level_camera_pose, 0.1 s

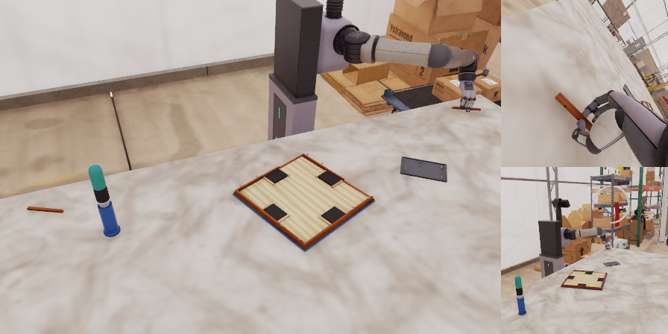R 861 899 1534, -1 100 0, -10 0 -99, 0, tips 15 30 90, 16 48 91, 5 37 53, -9 36 47. Base. Camera 914, 0 61 79, 100 0 0
R715725633499600500490500401000t500500500i500500500m500500500r500500500 B500500500

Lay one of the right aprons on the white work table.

R715727633499600500489500401000t501505498i501494497
